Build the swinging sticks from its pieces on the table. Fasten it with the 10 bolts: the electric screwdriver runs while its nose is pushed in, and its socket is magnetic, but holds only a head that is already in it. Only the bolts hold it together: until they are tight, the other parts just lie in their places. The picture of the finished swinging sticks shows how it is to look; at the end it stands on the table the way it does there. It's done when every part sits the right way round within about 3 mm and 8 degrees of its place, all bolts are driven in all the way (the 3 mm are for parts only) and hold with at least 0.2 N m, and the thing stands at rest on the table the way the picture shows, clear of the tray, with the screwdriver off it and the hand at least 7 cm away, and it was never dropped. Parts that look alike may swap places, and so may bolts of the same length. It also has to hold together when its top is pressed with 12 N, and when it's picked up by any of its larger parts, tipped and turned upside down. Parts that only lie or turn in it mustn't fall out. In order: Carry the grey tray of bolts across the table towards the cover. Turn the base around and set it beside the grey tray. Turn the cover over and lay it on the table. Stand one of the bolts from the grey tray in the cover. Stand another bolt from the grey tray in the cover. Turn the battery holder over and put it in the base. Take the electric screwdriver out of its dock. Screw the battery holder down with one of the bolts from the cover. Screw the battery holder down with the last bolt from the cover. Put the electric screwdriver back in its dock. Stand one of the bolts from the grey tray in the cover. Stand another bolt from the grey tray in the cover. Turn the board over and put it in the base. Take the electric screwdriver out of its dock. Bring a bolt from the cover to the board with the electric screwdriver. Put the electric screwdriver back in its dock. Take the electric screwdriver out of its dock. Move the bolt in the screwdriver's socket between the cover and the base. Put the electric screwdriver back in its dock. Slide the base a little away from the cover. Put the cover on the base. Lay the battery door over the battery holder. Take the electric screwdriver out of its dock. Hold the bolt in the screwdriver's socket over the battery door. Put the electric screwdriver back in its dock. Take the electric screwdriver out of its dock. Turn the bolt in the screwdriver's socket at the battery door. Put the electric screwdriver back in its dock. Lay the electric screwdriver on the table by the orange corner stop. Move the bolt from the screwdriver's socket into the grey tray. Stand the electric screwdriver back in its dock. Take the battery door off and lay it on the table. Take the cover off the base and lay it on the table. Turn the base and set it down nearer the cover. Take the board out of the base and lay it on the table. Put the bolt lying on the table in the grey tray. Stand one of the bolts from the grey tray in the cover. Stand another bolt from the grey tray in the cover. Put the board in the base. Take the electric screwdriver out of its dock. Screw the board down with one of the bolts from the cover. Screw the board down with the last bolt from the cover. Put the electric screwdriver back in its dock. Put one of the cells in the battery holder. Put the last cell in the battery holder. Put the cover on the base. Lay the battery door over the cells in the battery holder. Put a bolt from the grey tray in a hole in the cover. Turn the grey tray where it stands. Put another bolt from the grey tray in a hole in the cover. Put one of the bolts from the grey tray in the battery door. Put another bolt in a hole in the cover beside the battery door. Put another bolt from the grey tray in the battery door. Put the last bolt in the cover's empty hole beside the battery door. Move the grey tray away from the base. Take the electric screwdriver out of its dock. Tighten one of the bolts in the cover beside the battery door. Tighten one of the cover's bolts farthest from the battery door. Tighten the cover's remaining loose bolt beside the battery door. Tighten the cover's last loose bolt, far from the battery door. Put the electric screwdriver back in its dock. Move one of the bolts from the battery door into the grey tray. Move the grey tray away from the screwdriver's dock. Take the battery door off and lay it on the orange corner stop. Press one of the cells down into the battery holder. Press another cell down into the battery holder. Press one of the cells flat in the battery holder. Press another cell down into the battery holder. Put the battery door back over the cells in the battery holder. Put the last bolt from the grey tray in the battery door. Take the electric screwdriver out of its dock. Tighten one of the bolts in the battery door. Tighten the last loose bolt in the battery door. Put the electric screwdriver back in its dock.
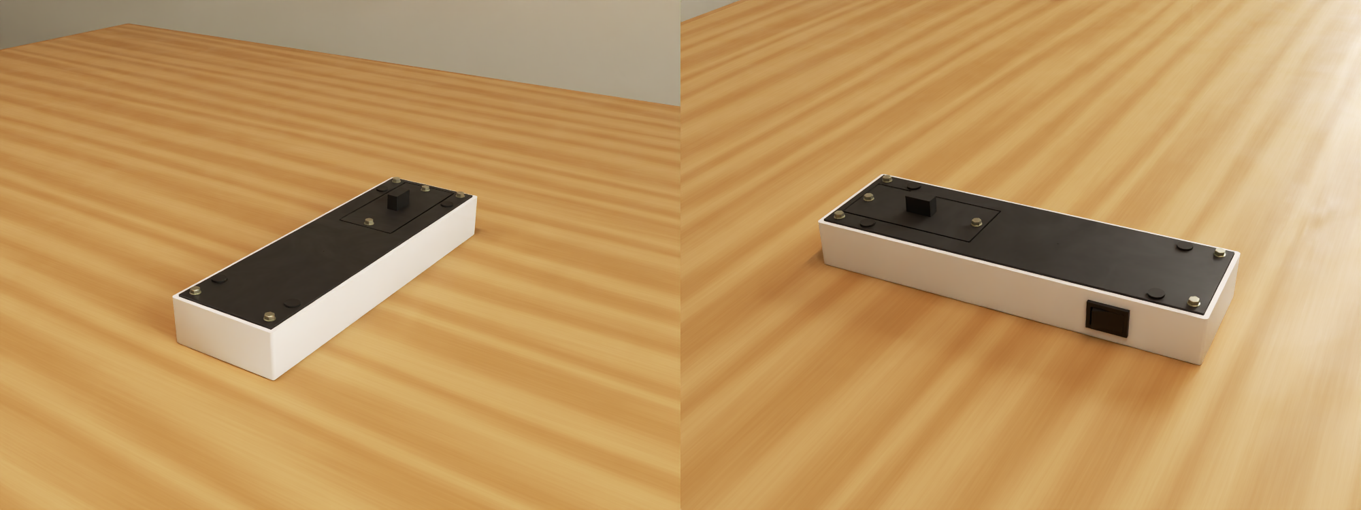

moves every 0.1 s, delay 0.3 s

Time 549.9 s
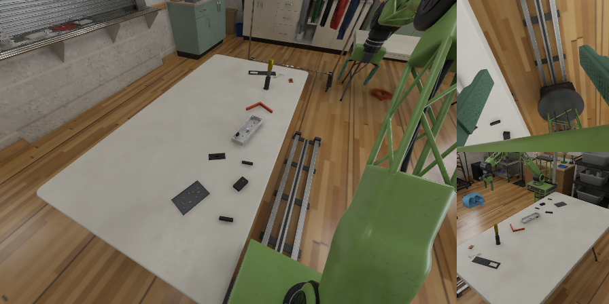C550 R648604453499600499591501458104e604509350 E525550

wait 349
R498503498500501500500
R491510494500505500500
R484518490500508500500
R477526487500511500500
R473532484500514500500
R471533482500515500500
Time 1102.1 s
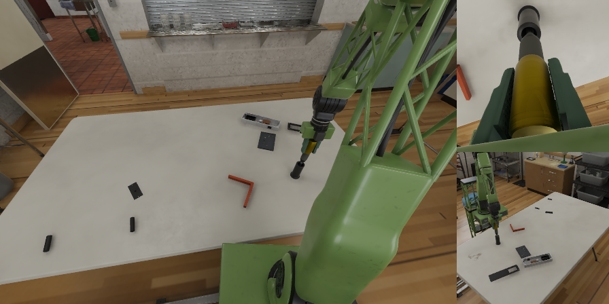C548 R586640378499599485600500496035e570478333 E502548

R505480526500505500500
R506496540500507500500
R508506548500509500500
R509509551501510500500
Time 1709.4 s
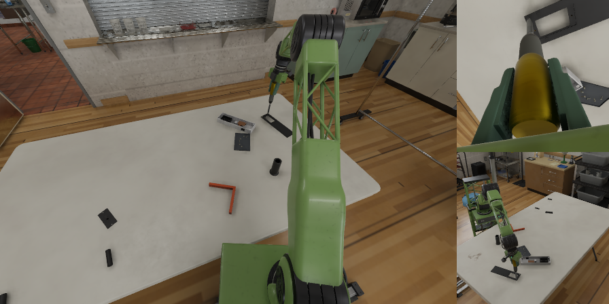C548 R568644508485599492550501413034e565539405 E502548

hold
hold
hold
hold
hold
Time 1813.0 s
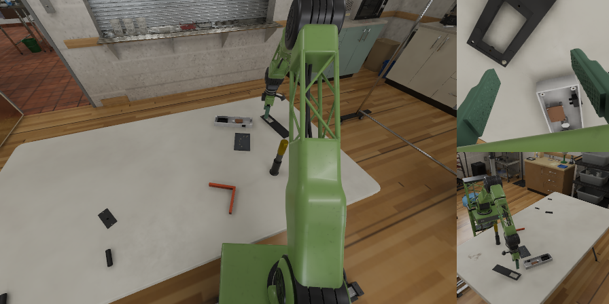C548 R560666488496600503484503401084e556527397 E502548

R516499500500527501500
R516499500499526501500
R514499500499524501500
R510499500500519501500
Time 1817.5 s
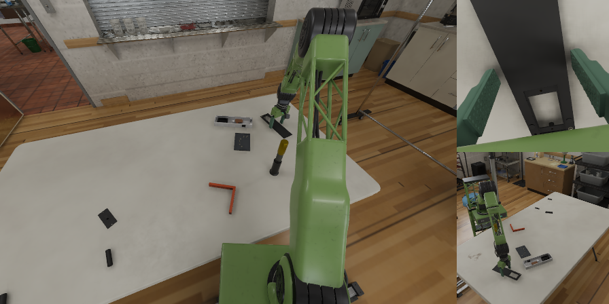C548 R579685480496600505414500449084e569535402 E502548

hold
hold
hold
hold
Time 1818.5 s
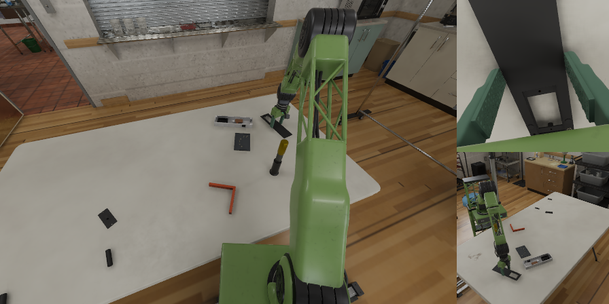C548 R579685480496600505414500449069e569535402 E502548

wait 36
R500498500
R499488500
R497478500500499500500
R490473500500496500500
R480477499500492500500
R466488497500487499500
R456498497500484499500
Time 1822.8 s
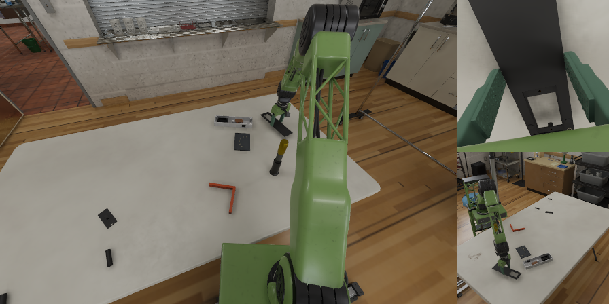C548 R578680480496600506415500448069e568532400 E502548

R452502496499482499500
R452501495499482499500
R452499494500482500500
R452499492499482500500
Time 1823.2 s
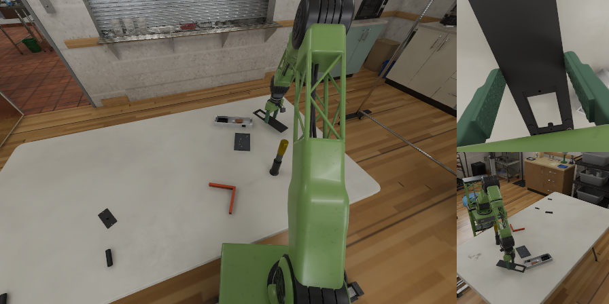C548 R564674479496600505426501433069e559527397 E502548

R452499491499482499500
R451500492499481499500
R451500493499481500500
R453500495499482500500
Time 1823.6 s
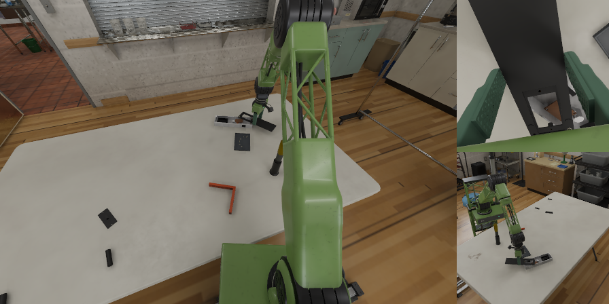C548 R543674477497600503447501415069e545526396 E502548

R456499495500484500500
R462499495500486500500
R472500496499490500500
R482500498499494500500
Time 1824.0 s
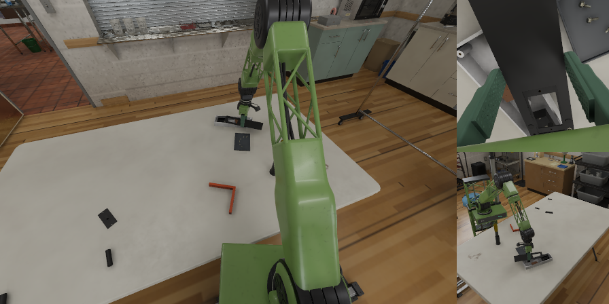C548 R521674473497600501474500403069e531525395 E502548

R490499499500496500500
R495499499
hold
hold
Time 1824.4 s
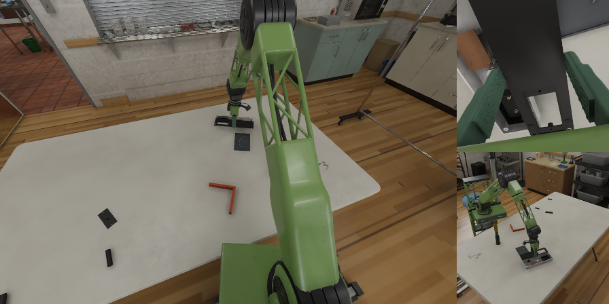C548 R508674472498600500490500400069e523526394 E502548

hold
hold
hold
hold
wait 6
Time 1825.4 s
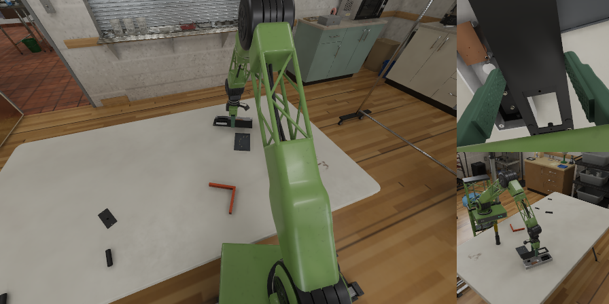C548 R507674471498600500492500400069e522526393 E502548

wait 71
R500500501
R500500511499500501500
R500500523498499502500
R501501530498499502500
R501501531498500503500
R500504523
R501507512
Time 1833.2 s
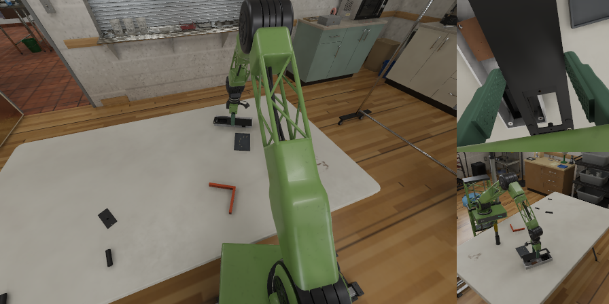C548 R507674478496600498493498400069e523529396 E502548

R501505504500500500500
R501503502
hold
hold
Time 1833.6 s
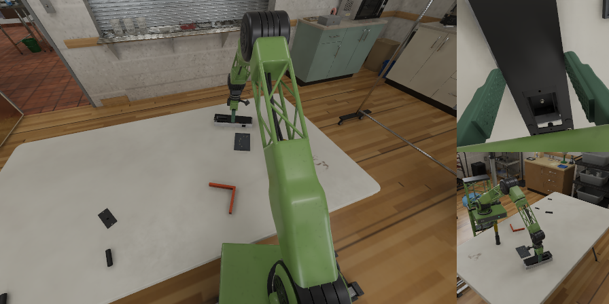C548 R507676486494600496492496400069e525536402 E502548

hold
hold
hold
hold
hold
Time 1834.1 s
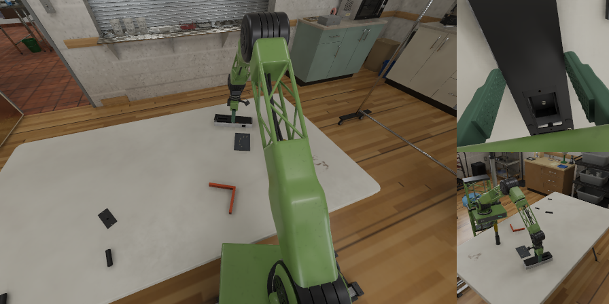C548 R507677487494600496492496400069e525537403 E502548

R500501500
R500502500
R500503500
R501501501
R502500501
R503500501
R502501501501500500500
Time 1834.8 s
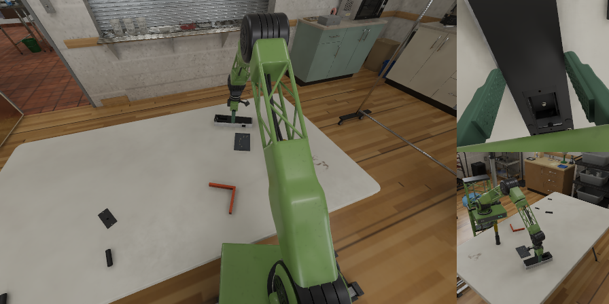C548 R507677487494600496492496400069e525538403 E502548

R501501501502500500500
R500500500502500500500
R500500500502500500500
R500501501502500500500
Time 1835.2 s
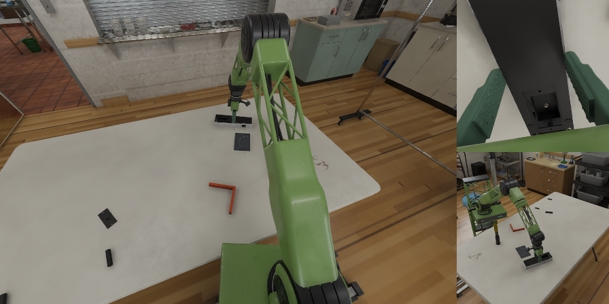C548 R508678487494600497492497400069e525538403 E502548

R500500501502500499500
R500500500502500499500
R500500499501500499500
R500501498500500499500
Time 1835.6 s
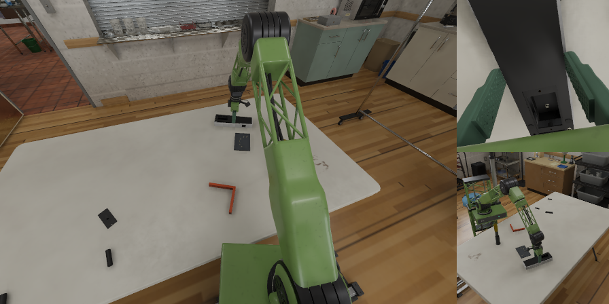C548 R508678488494600500492500400069e525537402 E502548

R500502498500500499500
R500502498500500499500
hold
R500501501500500499500
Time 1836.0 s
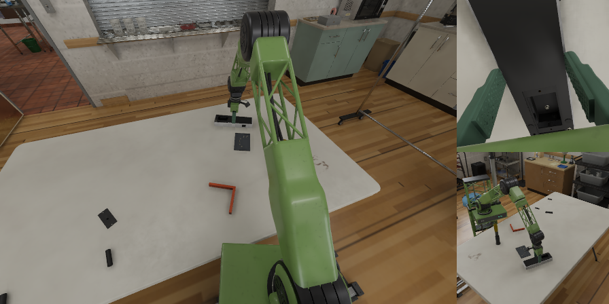C548 R508678487495600502492501400069e524536402 E502548

R500500502
R500500502
hold
R501501500500500499500
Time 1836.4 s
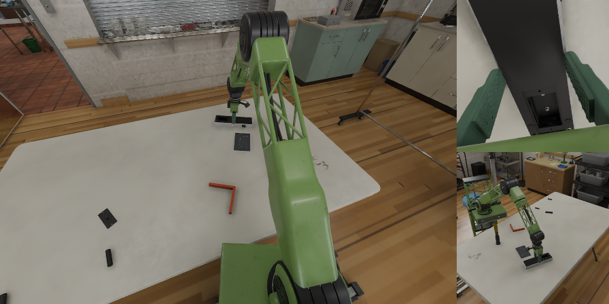C548 R508679487497600502492501400069e524537402 E502548

R500500499
R500500498
hold
hold
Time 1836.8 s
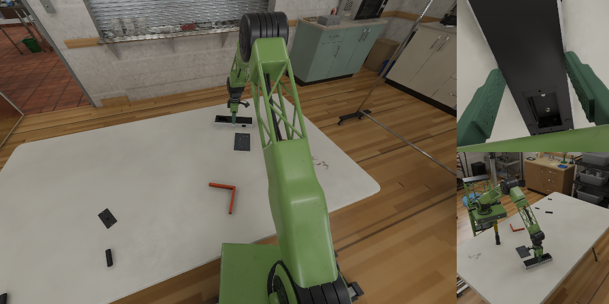C548 R508679487497600502492501400069e524537402 E502548

R500500500
R500499501
hold
R500499500
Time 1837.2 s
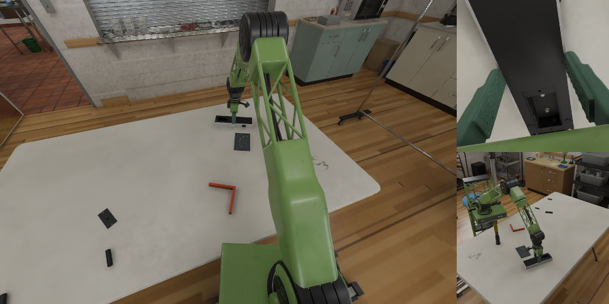C548 R508679487498600502492501400069e523537402 E502548

hold
hold
hold
hold
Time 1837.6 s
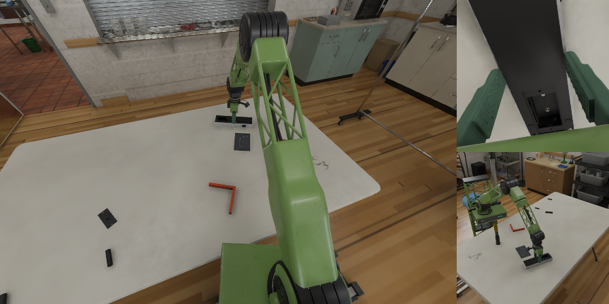C548 R508679487498600502492501400069e524537402 E502548

hold
hold
hold
R500500500500500499514
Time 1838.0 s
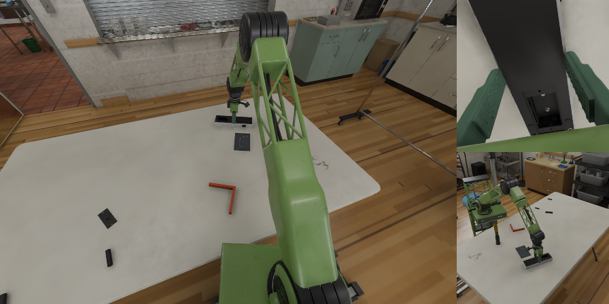C548 R508679487498600502492501400069e524537402 E502548

R500500500500500499507
hold
hold
hold
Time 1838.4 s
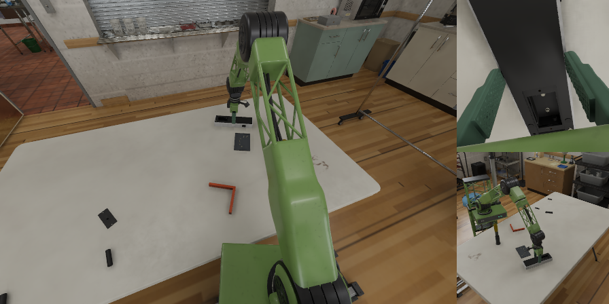C548 R508679487498600502492501400077e523537402 E502548

R500492500
R500480500
R500475495500496500500
R499478489500490500500
